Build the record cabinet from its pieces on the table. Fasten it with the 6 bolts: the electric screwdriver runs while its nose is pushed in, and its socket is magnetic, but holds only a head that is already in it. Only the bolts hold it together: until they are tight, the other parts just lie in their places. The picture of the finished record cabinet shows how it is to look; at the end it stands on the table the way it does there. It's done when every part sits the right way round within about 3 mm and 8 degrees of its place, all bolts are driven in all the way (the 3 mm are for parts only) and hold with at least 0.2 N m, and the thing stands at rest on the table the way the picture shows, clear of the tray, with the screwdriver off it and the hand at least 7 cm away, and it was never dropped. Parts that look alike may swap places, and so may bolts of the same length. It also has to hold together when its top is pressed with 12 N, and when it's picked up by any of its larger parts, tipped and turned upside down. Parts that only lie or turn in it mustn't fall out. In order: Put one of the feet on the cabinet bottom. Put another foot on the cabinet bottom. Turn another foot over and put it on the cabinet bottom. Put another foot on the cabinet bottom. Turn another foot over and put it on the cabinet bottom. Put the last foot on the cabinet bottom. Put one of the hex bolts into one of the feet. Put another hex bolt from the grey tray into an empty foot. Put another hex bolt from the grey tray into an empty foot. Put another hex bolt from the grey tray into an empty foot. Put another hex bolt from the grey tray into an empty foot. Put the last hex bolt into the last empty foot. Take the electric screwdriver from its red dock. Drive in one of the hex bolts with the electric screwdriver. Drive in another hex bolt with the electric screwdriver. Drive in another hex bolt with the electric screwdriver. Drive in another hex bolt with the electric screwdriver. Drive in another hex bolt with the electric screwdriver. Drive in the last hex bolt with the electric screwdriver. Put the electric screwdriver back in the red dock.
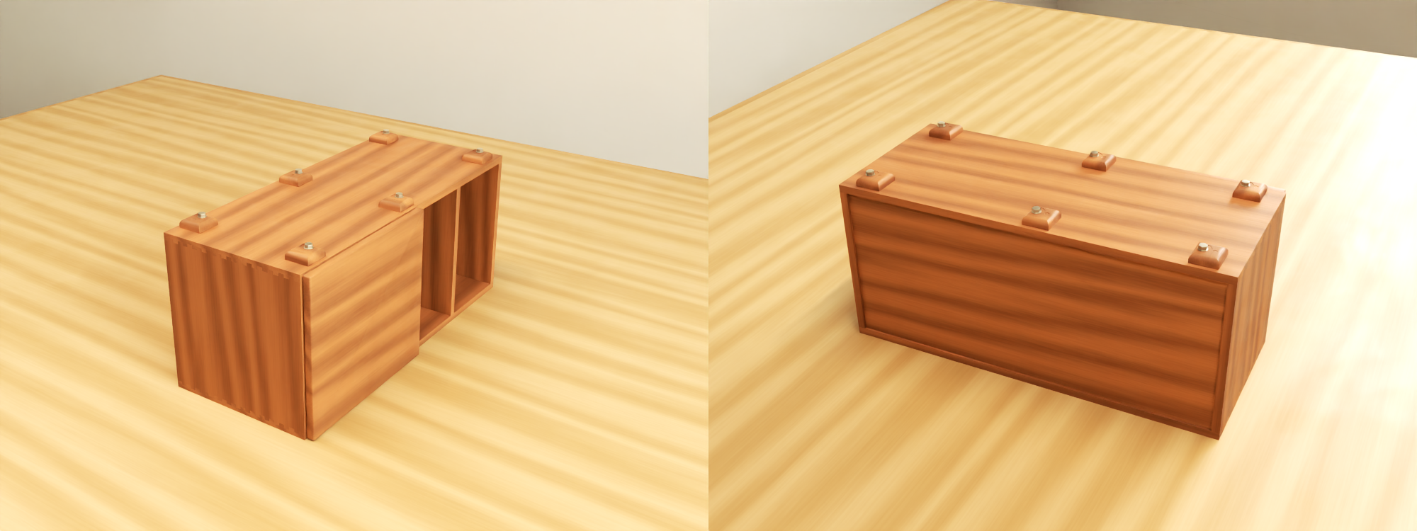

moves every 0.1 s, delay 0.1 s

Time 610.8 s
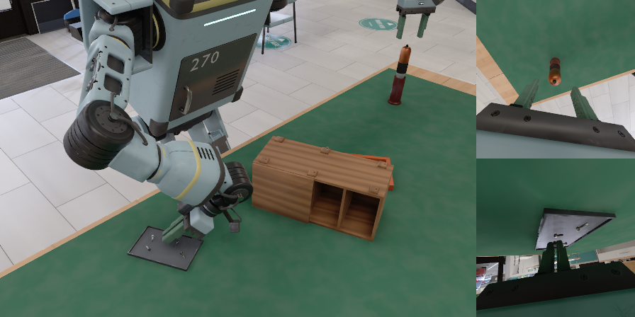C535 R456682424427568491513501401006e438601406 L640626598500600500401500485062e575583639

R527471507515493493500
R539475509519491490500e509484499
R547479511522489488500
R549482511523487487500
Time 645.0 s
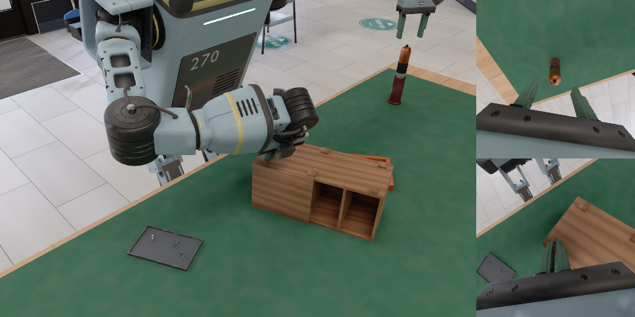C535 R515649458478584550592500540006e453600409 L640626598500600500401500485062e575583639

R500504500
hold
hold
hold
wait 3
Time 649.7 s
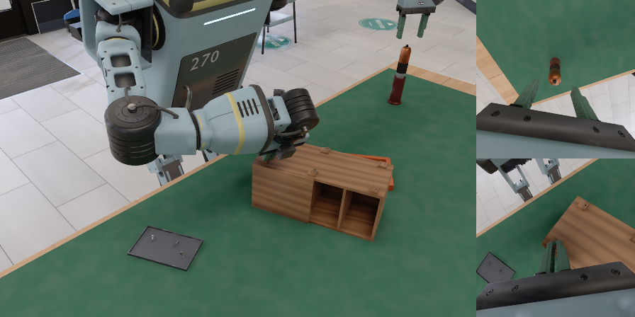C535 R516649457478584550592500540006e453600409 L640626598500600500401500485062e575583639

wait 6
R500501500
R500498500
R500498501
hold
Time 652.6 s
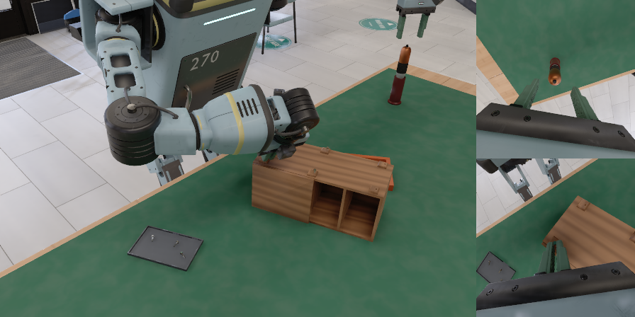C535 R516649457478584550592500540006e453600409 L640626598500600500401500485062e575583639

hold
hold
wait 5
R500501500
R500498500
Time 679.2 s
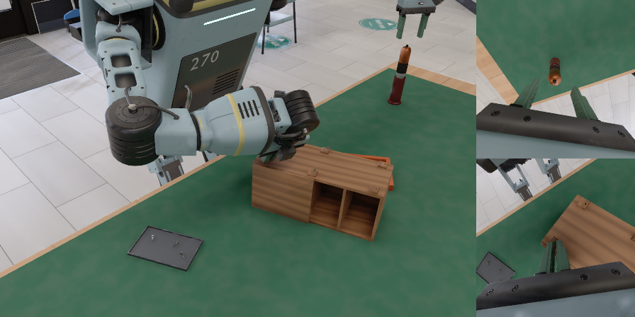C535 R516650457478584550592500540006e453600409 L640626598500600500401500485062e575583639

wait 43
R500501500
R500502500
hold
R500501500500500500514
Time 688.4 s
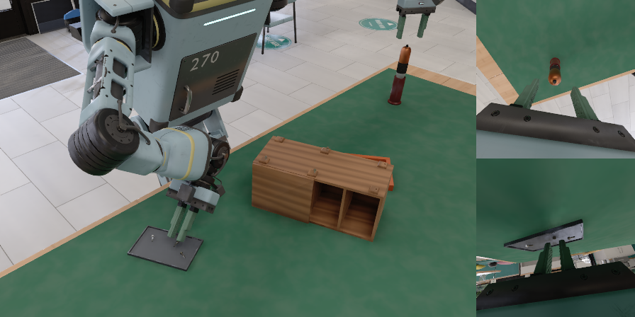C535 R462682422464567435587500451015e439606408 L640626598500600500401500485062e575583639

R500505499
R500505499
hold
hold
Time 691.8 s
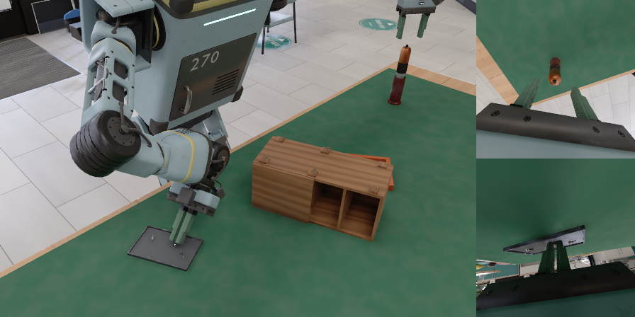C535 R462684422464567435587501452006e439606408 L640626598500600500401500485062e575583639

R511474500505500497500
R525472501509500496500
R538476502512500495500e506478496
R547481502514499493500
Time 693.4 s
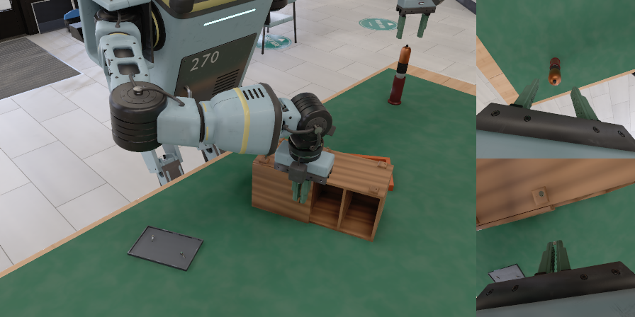C535 R535654427503599511589503455006e456593408 L640626598500600500401500485062e575583639

R549481503516500491500
R550480503516500491500
R548482503515500492500
R544486502512500493500
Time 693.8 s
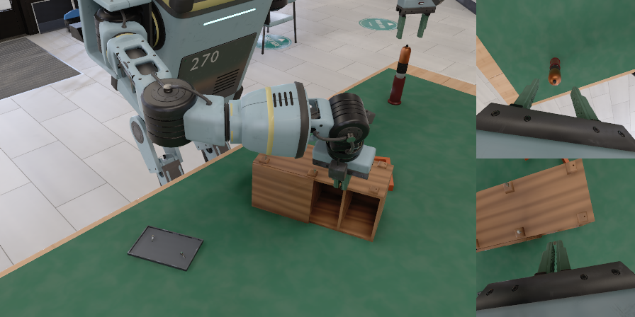C535 R557646428516592535590502456006e469594414 L640626598500600500401500485062e575583639

R540492501510500494500
R532500501508500495500
R519508501505500497500
R508511501503500498500
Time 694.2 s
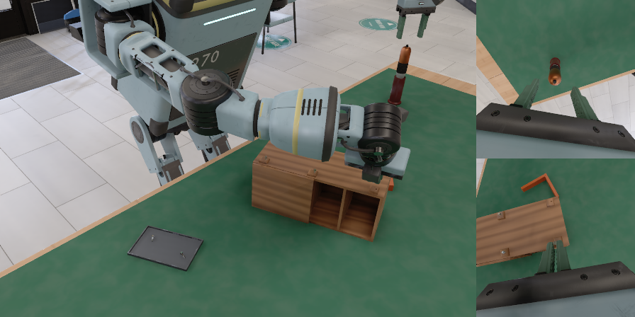C535 R572643429523585548590501456006e485595425 L640626598500600500401500485062e575583639

R502507500
hold
hold
hold
hold
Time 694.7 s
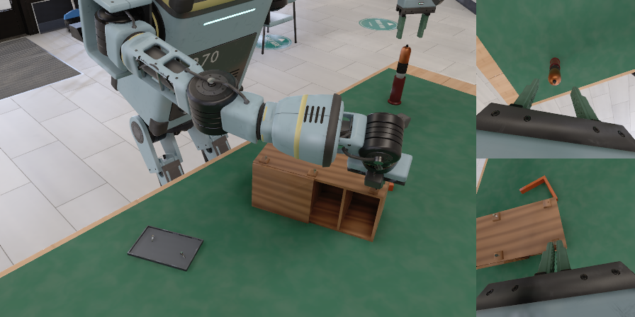C535 R573646429524583550590500456006e488596428 L640626598500600500401500485062e575583639

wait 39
R501502500
R502505500499501500500
R502506501
R500504500
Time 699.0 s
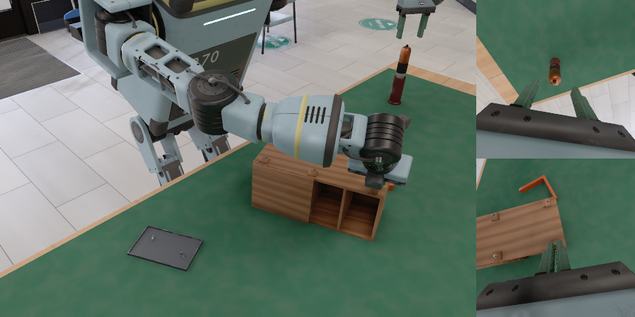C535 R574647429524584549590500456006e488597428 L640626598500600500401500485062e575583639

R500503500
R500503500
R500503501
R500503500
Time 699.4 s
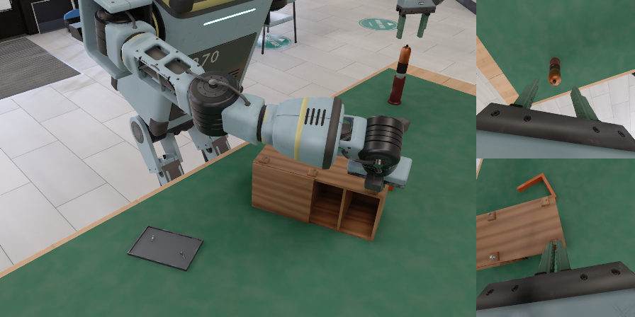C535 R574648429524584549590500456006e488597429 L640626598500600500401500485062e575583639

R500503500
R500503500
R500502500
hold
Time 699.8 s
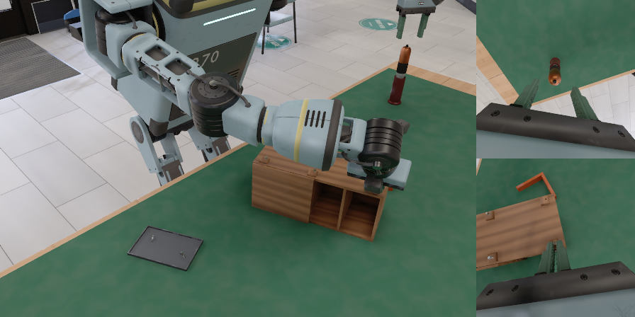C535 R574649429524584549590500456006e488598429 L640626598500600500401500485062e575583639

hold
hold
hold
hold
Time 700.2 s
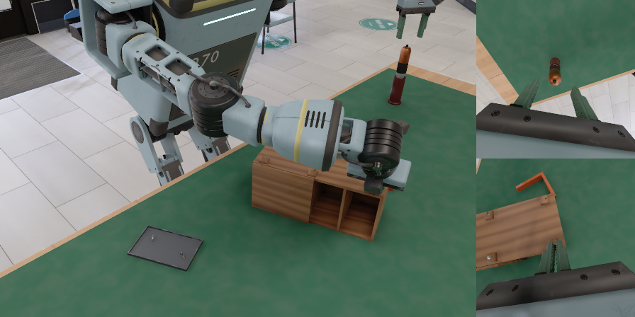C535 R574650429524584549590500456006e488598429 L640626598500600500401500485062e575583639

hold
hold
hold
hold
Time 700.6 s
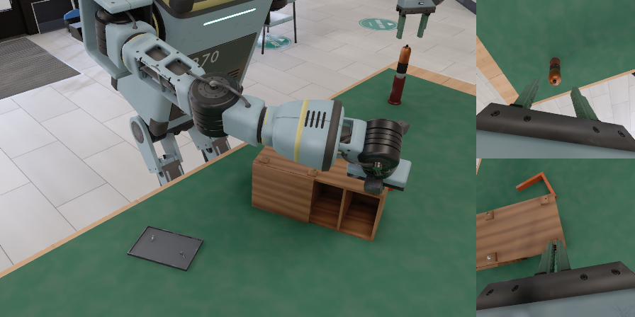C535 R574650429524584549590500456006e488598429 L640626598500600500401500485062e575583639

hold
hold
hold
hold
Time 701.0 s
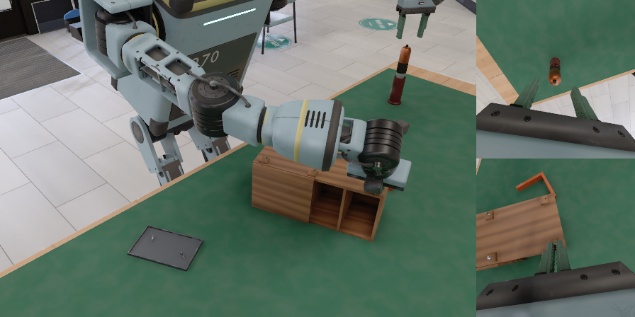C535 R574650429524584549590500456006e488598429 L640626598500600500401500485062e575583639

hold
hold
hold
hold
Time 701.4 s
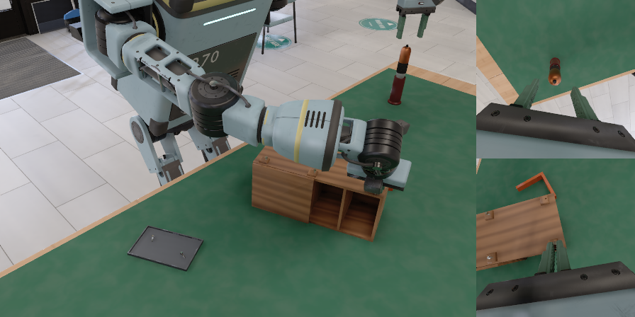C535 R574650429524584549590500456006e488598429 L640626598500600500401500485062e575583639

hold
hold
hold
hold
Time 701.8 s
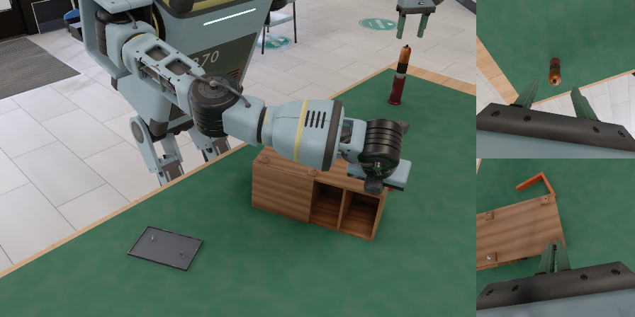C535 R574650429524584549590500456006e488598429 L640626598500600500401500485062e575583639

hold
hold
hold
hold
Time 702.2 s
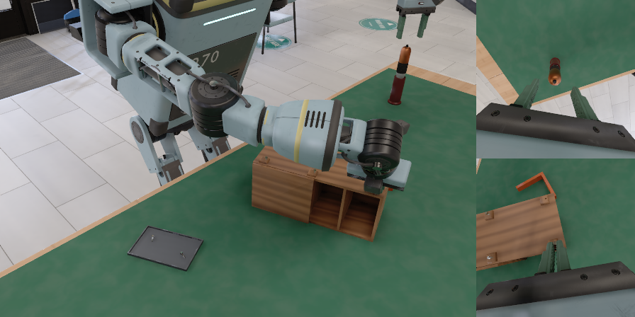C535 R574650429524584549590500456006e488598429 L640626598500600500401500485062e575583639

hold
hold
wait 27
R500501500
R500502500
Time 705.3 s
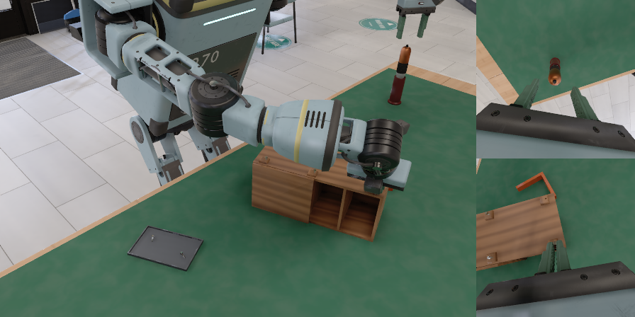C535 R574650429524584549590500456006e488598429 L640626598500600500401500485062e575583639

R500502500
R500501500500500499515
R500500500500500499504
R500500500500500500500
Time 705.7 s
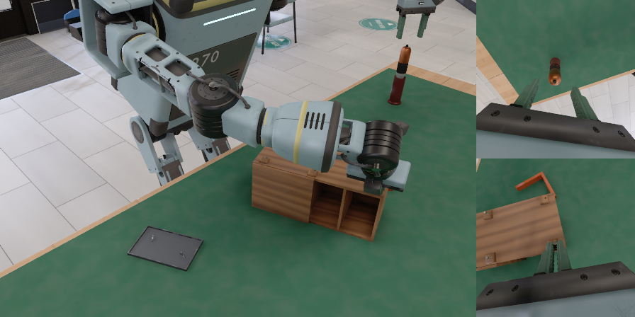C535 R574650429525584549590499456015e488599429 L640626598500600500401500485062e575583639

R500496499
R499491498
R495484496498499499500
R489479493495497498518e481488481
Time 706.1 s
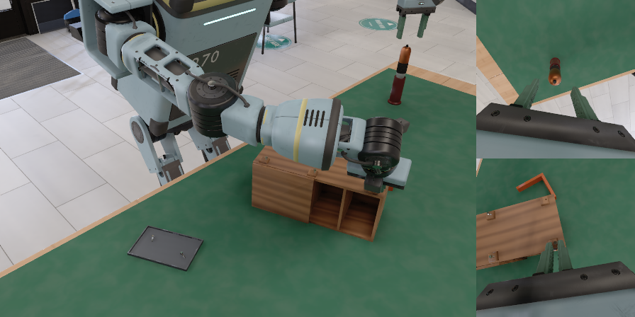C535 R574648428525584548590499456010e488598428 L640626598500600500401500485062e575583639

R479485492492496496500
R470498493491495495500
R464508494490494495500
R459513494487493495500
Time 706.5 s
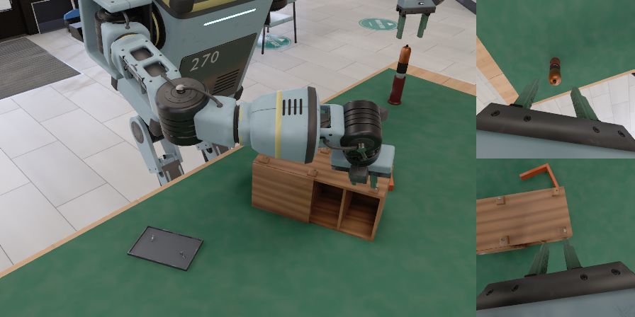C535 R563644425527588539592488462028e475595418 L640626598500600500401500485062e575583639

R454517495484491494500
R451518496481490494500e445499482
R451519496480489494500
R452518496480488494500
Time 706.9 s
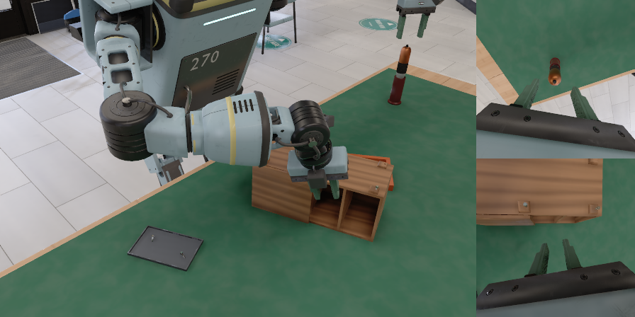C535 R544651423532593520594472480028e452597408 L640626598500600500401500485062e575583639

R452521496480488496500
R452518495479488496500
R453517494478489497500
R452516493478489498500
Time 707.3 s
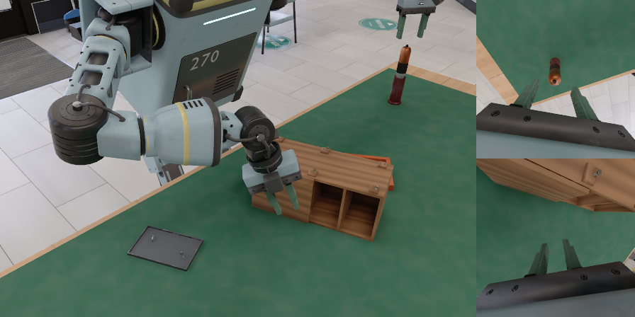C535 R523659421537593496593463507028e431597405 L640626598500600500401500485062e575583639

R452516493478489499500
R451515493478489500500e458499508
R451514494478490501500
R451513494478490501500
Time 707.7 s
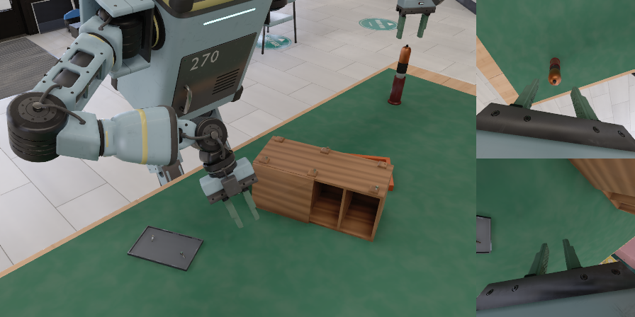C535 R502665418541587473589469533028e411597408 L640626598500600500401500485062e575583639

R452513494479491502500
R452513493480492502500
R451515494480492503500
R455518495482493503500
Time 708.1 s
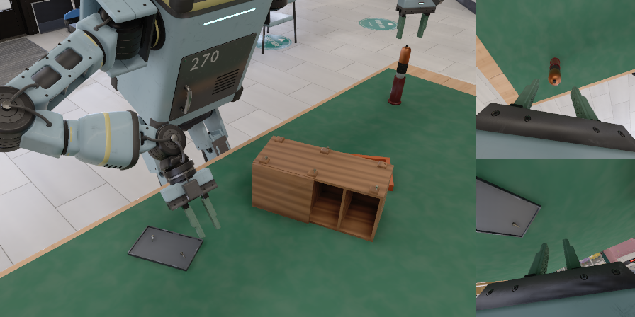C535 R481671415543577453584484552028e393598415 L640626598500600500401500485062e575583639

R463521495484494502500
R477520496489496502500
R490516498493498501500
R498509499
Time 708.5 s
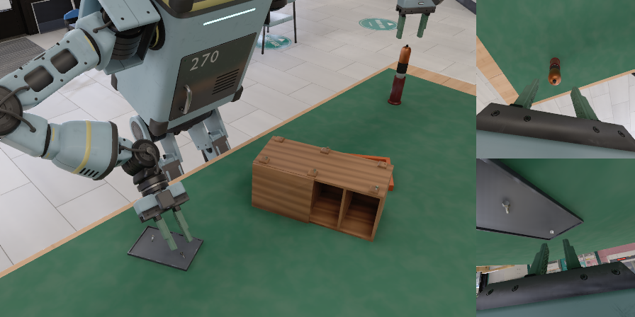C535 R467679414545568442580499560028e384598420 L640626598500600500401500485062e575583639

hold
hold
R500500500500500501500
hold
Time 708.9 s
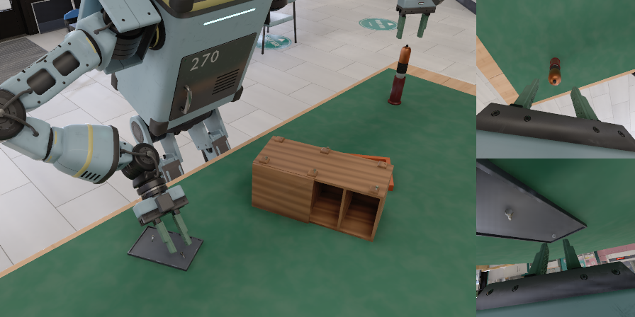C535 R467681414545567441580500560028e385600420 L640626598500600500401500485062e575583639

hold
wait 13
R500500500500500500487
R500503500500501500500
R500506500500502499500
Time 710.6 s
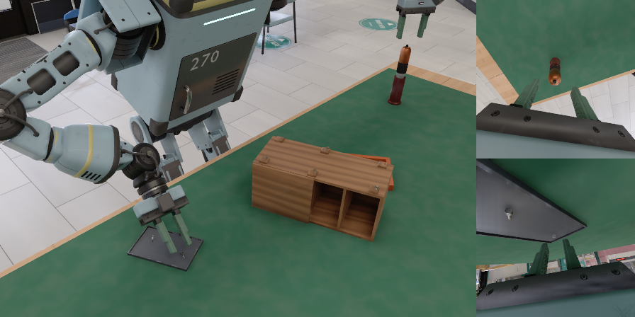C535 R467681414545567441580500560023e385600420 L640626598500600500401500485062e575583639

R501506500
R501505500500501500500
R500505499
R500505499
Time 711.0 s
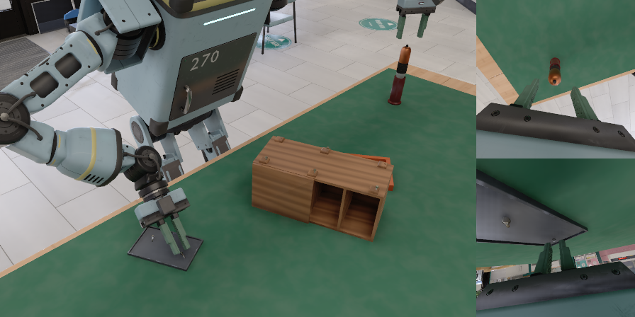C535 R467683414544567440581500558015e387602419 L640626598500600500401500485062e575583639

R500503500
hold
hold
R500500500500500500485
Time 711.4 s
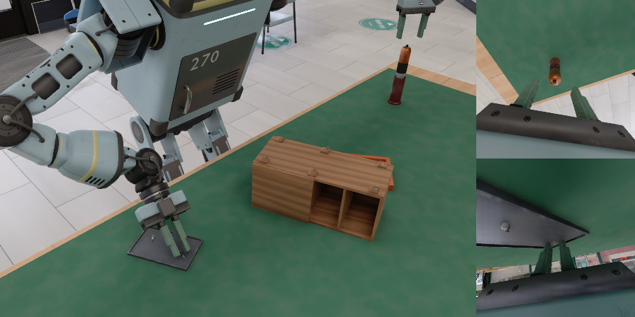C535 R467684413544567440581500558015e388602419 L640626598500600500401500485062e575583639

hold
hold
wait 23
R500499500
R500495500
